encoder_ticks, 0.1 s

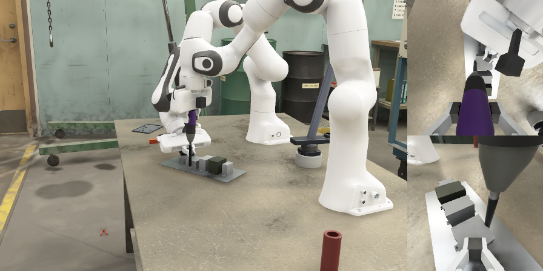R joints 14 32 4 132 88 62 19, 454 -69 811, -19 89 -42, 98 20 -2, 0. L joints 44 11 0 125 0 43 -5, 464 -22 961, 1 -1 -100, -75 -66 0, 37. Camera 793 1524 1346, -23 -93 -27, -97 23 1
2211,2409,2098,3553,3050,2757,2264,0,2543,2175,2046,3473,2049,2542,1987,37

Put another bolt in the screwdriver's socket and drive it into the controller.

2212,2404,2099,3559,3050,2753,2267,0,2541,2162,2046,3465,2050,2563,1985,0
